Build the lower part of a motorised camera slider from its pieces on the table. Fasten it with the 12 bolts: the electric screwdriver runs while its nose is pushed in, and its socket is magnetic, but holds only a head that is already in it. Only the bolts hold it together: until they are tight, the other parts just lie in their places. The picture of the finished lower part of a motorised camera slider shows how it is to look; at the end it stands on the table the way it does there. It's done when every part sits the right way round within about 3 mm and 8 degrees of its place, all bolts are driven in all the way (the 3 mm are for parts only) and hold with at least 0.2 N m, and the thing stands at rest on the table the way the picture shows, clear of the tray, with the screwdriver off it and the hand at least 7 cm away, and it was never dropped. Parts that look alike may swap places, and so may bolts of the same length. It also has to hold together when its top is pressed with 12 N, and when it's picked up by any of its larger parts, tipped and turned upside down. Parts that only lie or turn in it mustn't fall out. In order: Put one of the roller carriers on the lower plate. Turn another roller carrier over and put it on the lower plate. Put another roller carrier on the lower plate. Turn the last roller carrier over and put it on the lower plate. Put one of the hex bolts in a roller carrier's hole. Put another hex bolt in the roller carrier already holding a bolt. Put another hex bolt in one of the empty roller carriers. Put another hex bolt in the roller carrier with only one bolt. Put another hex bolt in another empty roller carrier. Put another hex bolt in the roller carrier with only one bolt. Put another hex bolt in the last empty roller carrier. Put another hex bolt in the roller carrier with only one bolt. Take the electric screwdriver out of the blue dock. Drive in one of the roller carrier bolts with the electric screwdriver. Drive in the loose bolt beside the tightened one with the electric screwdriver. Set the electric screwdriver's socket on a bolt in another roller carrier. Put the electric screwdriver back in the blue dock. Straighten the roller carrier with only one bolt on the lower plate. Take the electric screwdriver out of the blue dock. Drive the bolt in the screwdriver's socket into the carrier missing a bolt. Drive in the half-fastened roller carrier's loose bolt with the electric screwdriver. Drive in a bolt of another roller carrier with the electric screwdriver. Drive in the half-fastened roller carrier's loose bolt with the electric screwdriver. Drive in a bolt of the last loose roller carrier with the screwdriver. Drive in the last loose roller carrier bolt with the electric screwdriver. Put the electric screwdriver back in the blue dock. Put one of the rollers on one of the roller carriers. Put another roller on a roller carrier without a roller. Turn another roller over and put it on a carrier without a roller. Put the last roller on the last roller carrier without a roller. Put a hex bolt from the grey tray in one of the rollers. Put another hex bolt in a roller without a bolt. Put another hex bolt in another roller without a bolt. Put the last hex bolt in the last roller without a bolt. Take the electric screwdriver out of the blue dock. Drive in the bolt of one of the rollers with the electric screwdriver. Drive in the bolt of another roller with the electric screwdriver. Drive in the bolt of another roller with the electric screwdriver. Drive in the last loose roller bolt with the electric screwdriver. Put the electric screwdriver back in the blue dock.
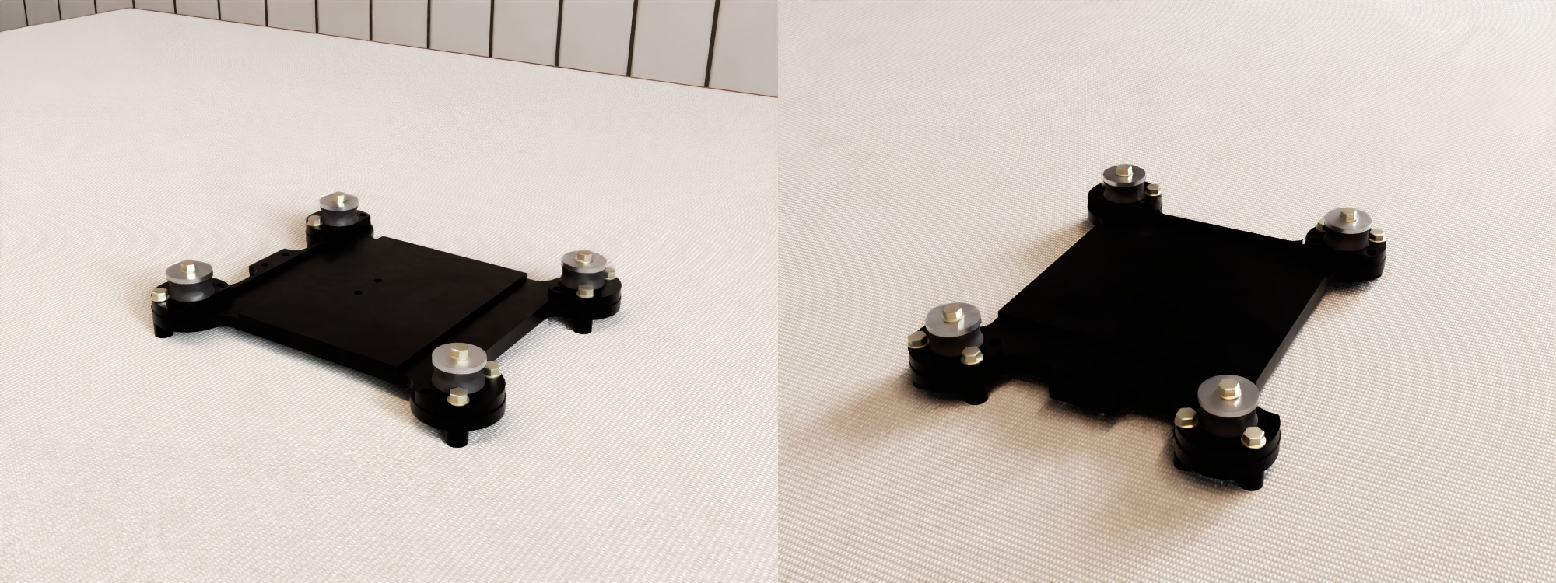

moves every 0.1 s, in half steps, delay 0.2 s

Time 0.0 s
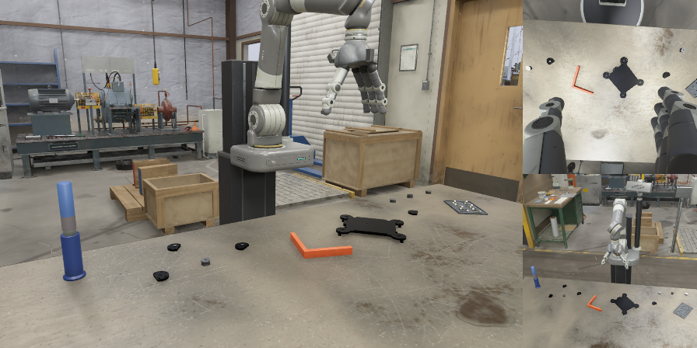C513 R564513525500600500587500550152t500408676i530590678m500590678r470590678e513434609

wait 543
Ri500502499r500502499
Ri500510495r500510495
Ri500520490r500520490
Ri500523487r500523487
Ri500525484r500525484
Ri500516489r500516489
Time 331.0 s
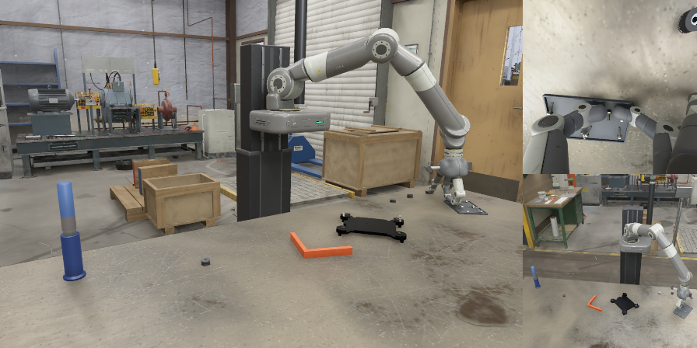C513 R679604593506600498507502600008t500483658i530625657m500514660r470625657e605465596

hold
hold
R500500500
Rt500505500m500495500
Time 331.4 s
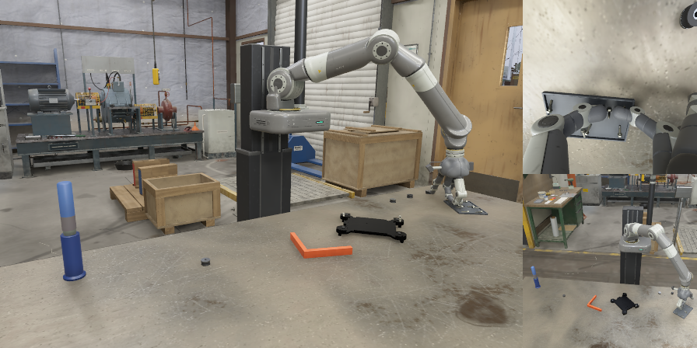C513 R680604593506600498507502600008t500483658i530625657m500514660r470625657e605466596

hold
Rm500495500
Rt500499500m500499500
Rt500500499i500497503m500498498r500497502
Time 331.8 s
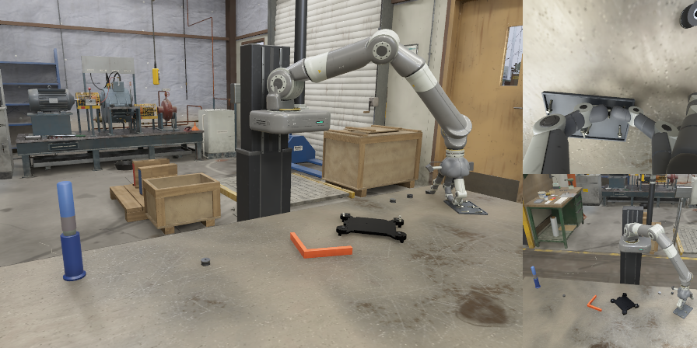C513 R680605593506600498507502600002t500486658i530625657m500511660r470625657e605466596

Ri500494505r500495505
Rt500502499m500497499r500493506
Rm500498499r500494505
Ri500495503
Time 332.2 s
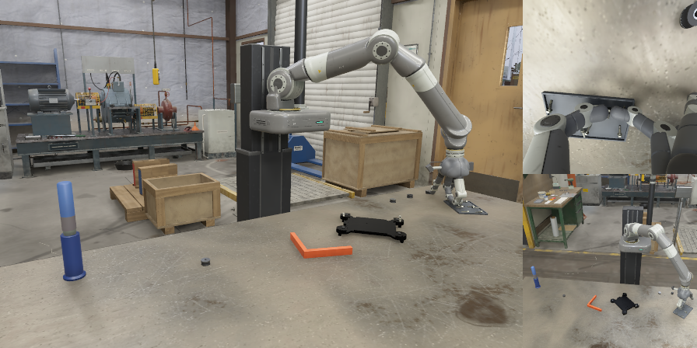C513 R680605593506600498507502600002t500486658i530623659m500511660r470622659e605466596

Ri500496503r500497502
hold
R500498500
R500492500i500498502r500499501
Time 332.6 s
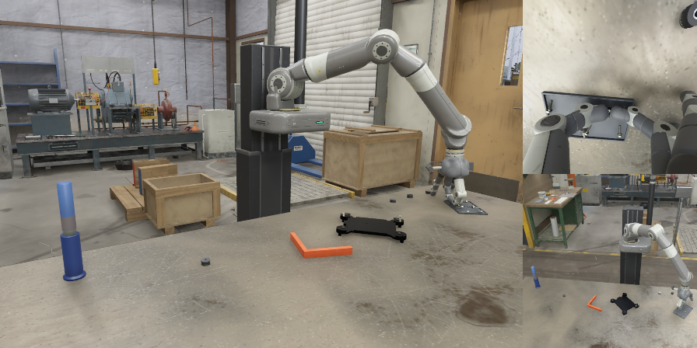C513 R680604593506600498507501600002t500486658i530617663m500511660r470616664e605466596

R500486500
R500484500
R500486500
R500490500
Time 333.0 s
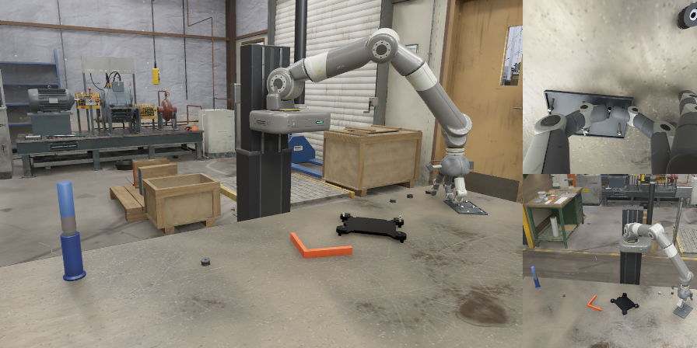C513 R680602593507600498507502600002t500486658i530615665m500511660r470615665e604464596

hold
hold
hold
hold
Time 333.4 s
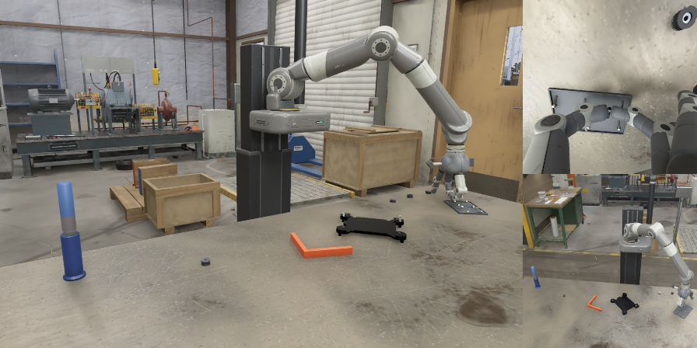C513 R680601593506600498507502600002t500486658i530615665m500511660r470614665e604463596

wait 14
R499498498m500497499
R496486498t500503498i500498501m500496498r500498501
R489472496500498503500i500497502r500497502
R464468486500494513500i500496503r500496503
R438468476502492521500i500495503r500494503
R425470470503490526500r500495503
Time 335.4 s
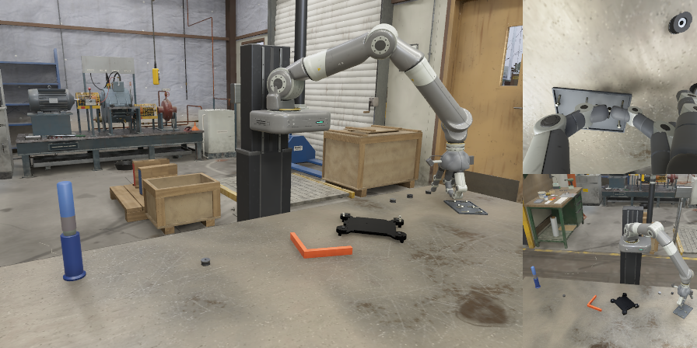C513 R679598593506600498507502600002t500486658i530613666m500511660r470613666e603461596

R419472469503488529500
R416478469502488530500i500497502r500498501
R415480467500488531500
R412486467499488533500
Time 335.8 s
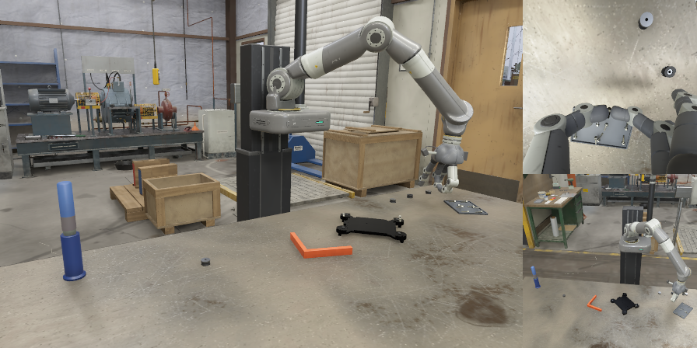C513 R660591586486599499497500600002t500486658i530608669m500511660r470607670e597454592

R413492469499488533500
R413496469499486533500
R412498467499486533500
R412500467496488532500
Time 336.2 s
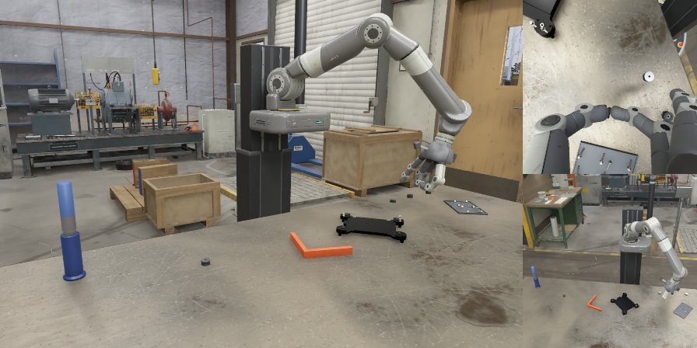C513 R643588580467594497489499599002t500486658i530606671m500511660r470605671e596453592

R412502467495488531500
R410504468495486531500
R410504468493486532500
R415504467493486532500
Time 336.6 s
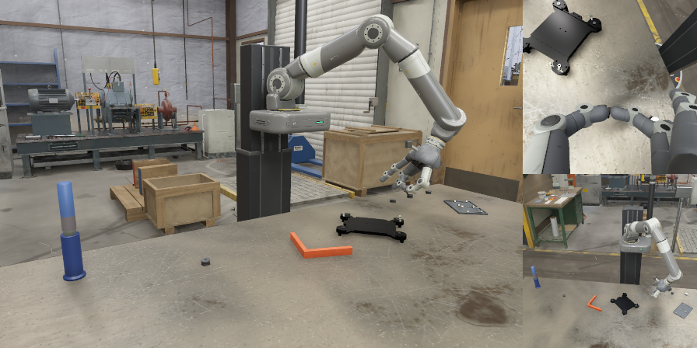C513 R620587571445583490478497598002t500486658i530606671m500511660r470605671e597454593

R419504469493486529500
R423506471494488526500
R428506474492488525500
R434510477492490522500
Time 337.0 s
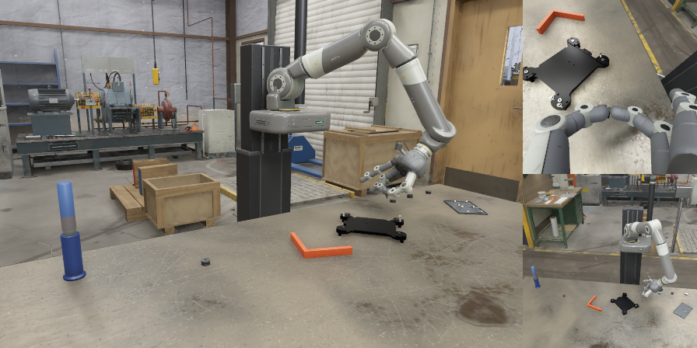C513 R604588565431570481470496595002t500486658i530606671m500511660r470605671e599457594

R439512478494490521500
R444512480493490519500
R448512481493490516500
R450512482493492516500
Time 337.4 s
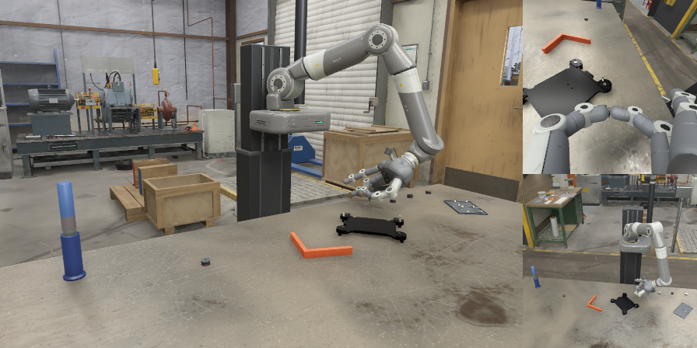C513 R587590559422555471462494592002t500486658i530606671m500511660r470605671e603463595

R450514482493492516500
R450514484494492515500
R452512486494492515500
R463508487496492511500
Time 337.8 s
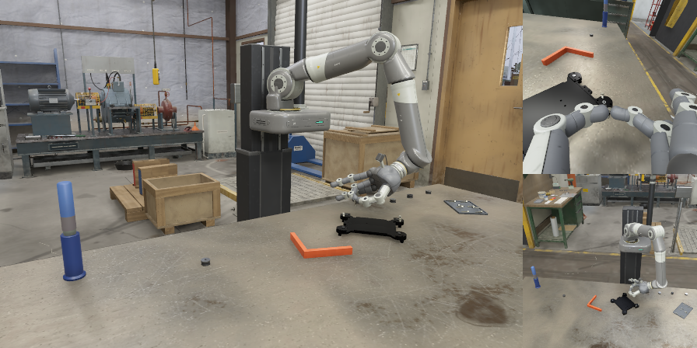C513 R575592555417543464457494590002t500486658i530606671m500511660r470605671e606469596

R477504491496496508500
R489502496
hold
R500500500
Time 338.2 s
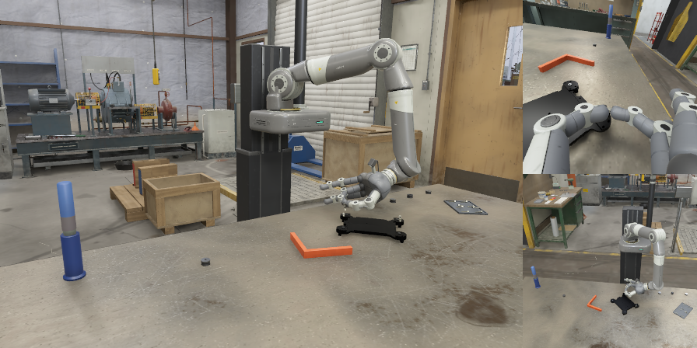C513 R568594552416535459454493589002t500486658i530606671m500511660r470605671e608474597

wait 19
R501502502
R503506503
R504506502
R504506502
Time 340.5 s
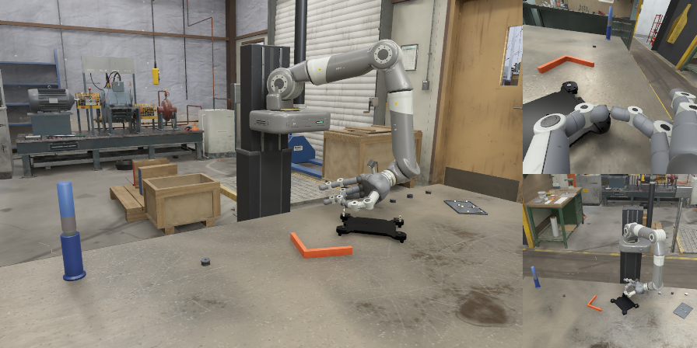C513 R568594552416535459454493589002t500486658i530606671m500511660r470605671e608474597

hold
hold
hold
hold
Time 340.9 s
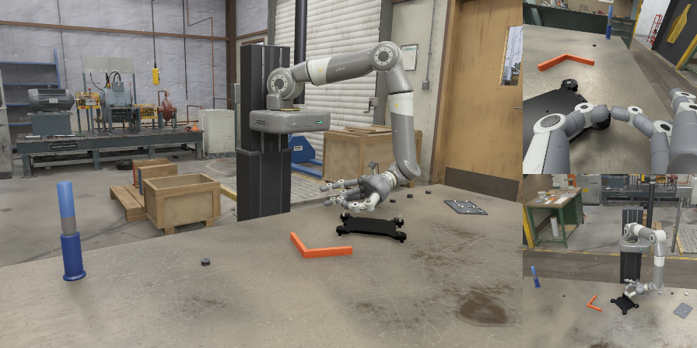C513 R569595553416535459454493589002t500486658i530606671m500511660r470605671e608475597

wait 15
R498502501
R498508501
R500512500
R502510499
R500504500
hold
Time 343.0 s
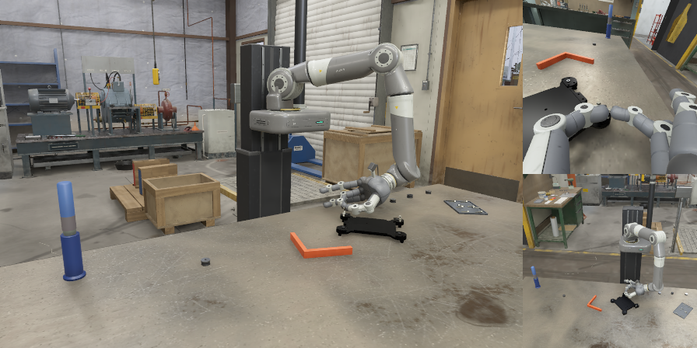C513 R569597553416535459454493589001t500486658i530606671m500511660r470605671e609477597

Rt500502499
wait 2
Rt500501499m500498499
Rt500501500m500499500
Rt500499500m500501500
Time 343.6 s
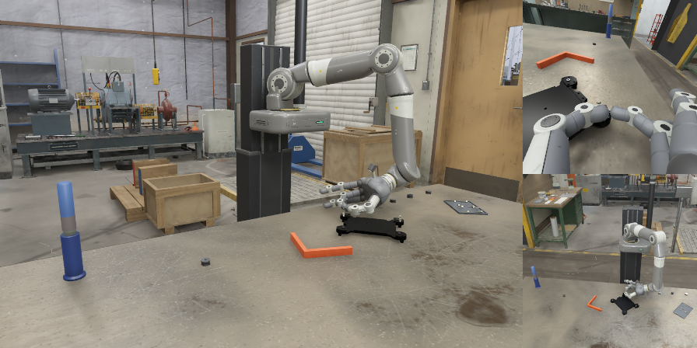C513 R569597553416535459454493589001t500486658i530606671m500511660r470605671e609477597

Rt500497500m500503500
Rt500495500m500505500
Rt500496500i500507495m500505500r500507496
Ri500513491r500512492
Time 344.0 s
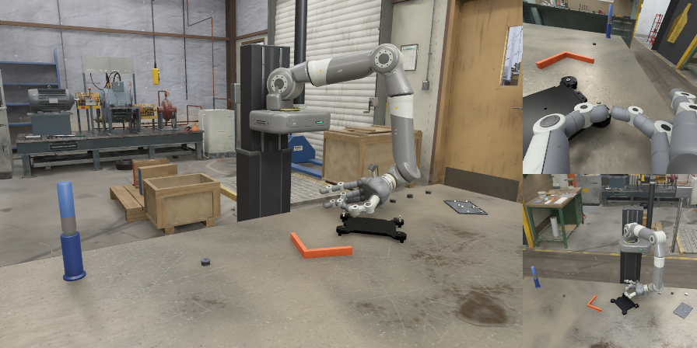C513 R569597553416535459454493589006t500484658i530606671m500513660r470605671e609477597

Ri500515489r500515490
Ri500512491r500512491
Ri500507494r500508494
Ri500504496r500503497
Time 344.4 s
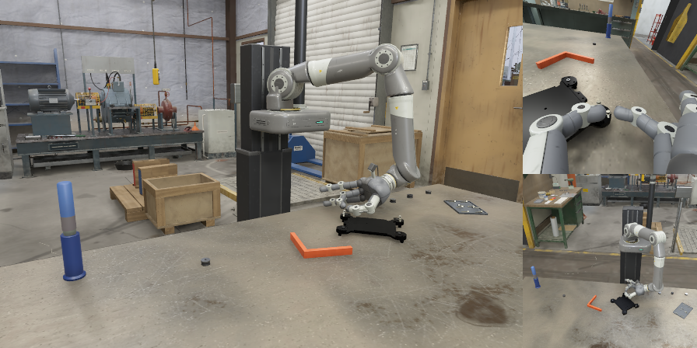C513 R569597553416535459454493589011t500482658i530620661m500516660r470621660e609477597

Rr500504496
Ri500502499
Rr500505496
Rr500503497
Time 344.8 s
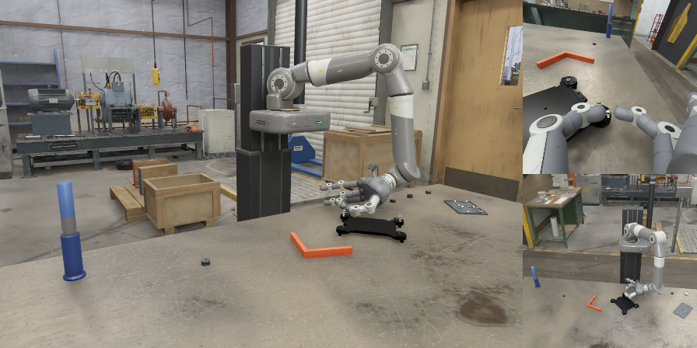C513 R569597553416535459454493589012t500482658i530624657m500517660r470621660e609477597

Rr500503497
Rr500501499
hold
hold
hold
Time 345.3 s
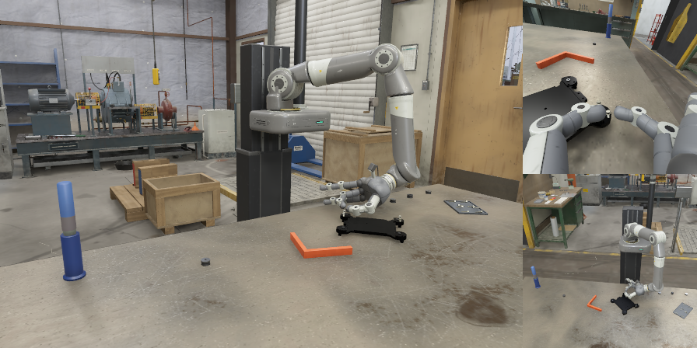C513 R569597553416535459454493589012t500482658i530625657m500517660r470625657e609477597

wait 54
R500488500
R500474500
R519462504502504493500
R547460512505508488500t500501500m500498500
R571464519507514481500i500499501m500497499r500499501
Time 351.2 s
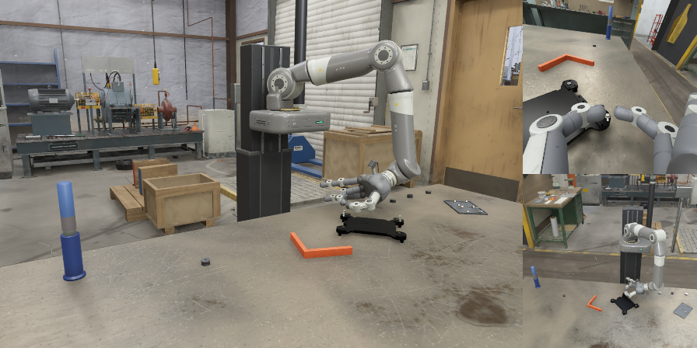C513 R569594553416536460454493589012t500482658i530625657m500517660r470625657e608474597

R586472524509518477500t500504499i500497503m500494497r500495504
R596478527511520473500t500506497i500493506m500491495r500493506
R597482525510520471500t500501501i500501499m500501501r500501499
R597484525508520472500t500499501
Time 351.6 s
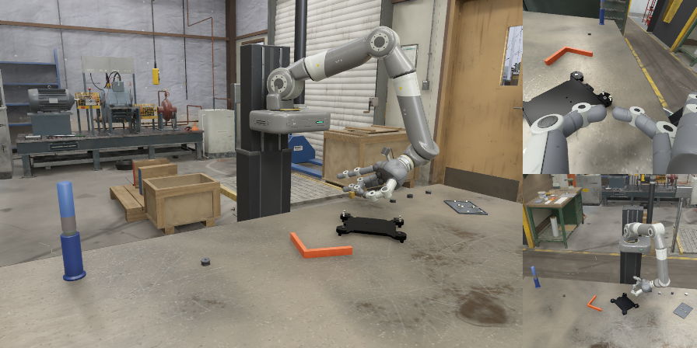C513 R586587558419552471463494593006t500483657i530623659m500513659r470622659e604463597

R597488528507520471500
R597494528507520471500
R596498527505520469500
R594500525505518469500
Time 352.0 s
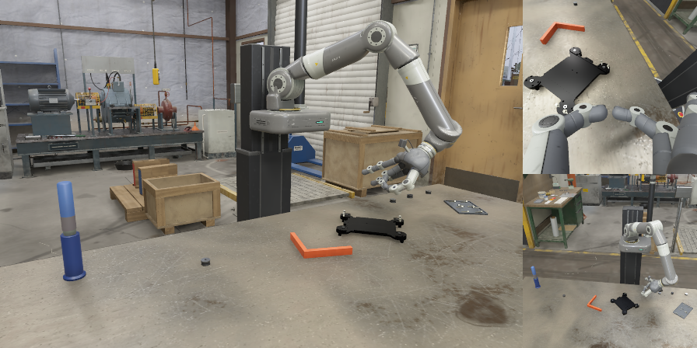C513 R611584565431571487478496597007t500484658i530624657m500514660r470624657e600457595

R596498527504518471500
R595498529503520469500
R594500528501520467500
R593502526500518469500
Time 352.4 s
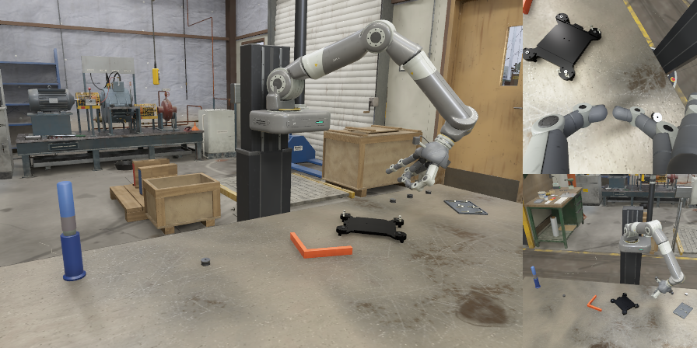C513 R633584571448585498491497600008t500484658i530625657m500514660r470624657e599457593

R593506526500518469500
R593512529500518469500
R591518528497518469500
R591524530495518470500
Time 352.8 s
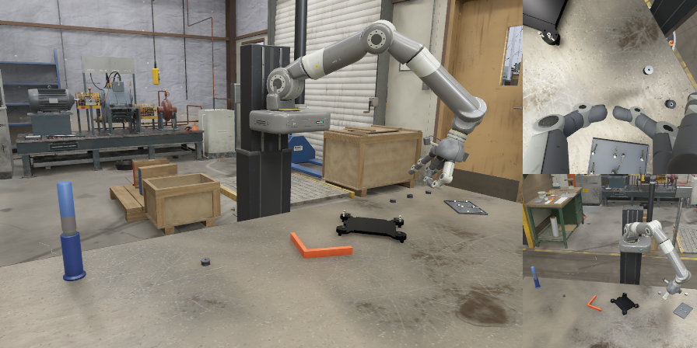C513 R654585577468595503505498600008t500484658i530625657m500514660r470624657e600459593

R591530530495516470500
R586532527495516470500
R575530523495514473500
R554522517496510480500
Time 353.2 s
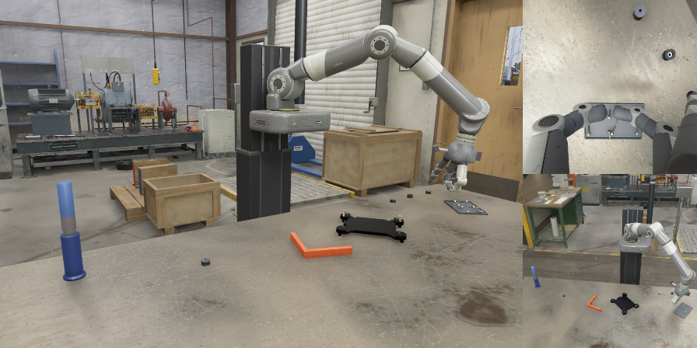C513 R675591584489599502518500598008t500484658i530625657m500514660r470624657e604463596

R533514511497506487500
R517508504
hold
R500502500500500497500
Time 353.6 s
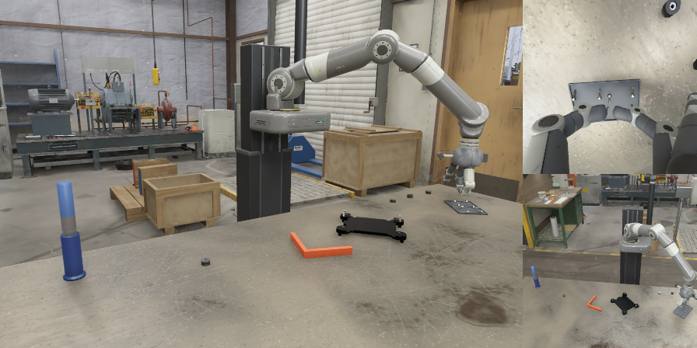C513 R684594586499600500523500597008t500484658i530625657m500514660r470624657e606466598

hold
hold
hold
hold
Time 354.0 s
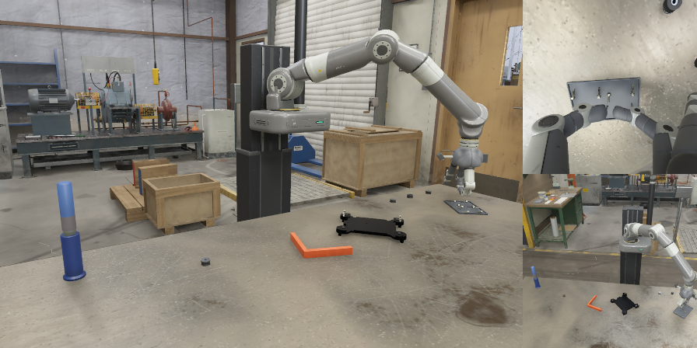C513 R684594586500600500523500597008t500484658i530625657m500514660r470624657e605466597

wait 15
R493506501
R484516503
R477524504
R473526505
R478526505
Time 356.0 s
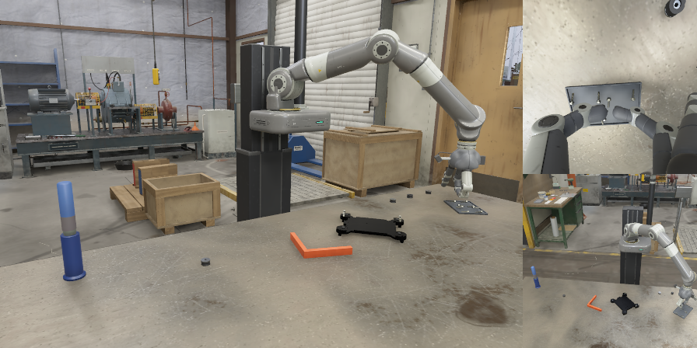C513 R681598587500600500523500597008t500484658i530625657m500514660r470624657e605465597

R488524502
R496520501
R498516501
R500508500
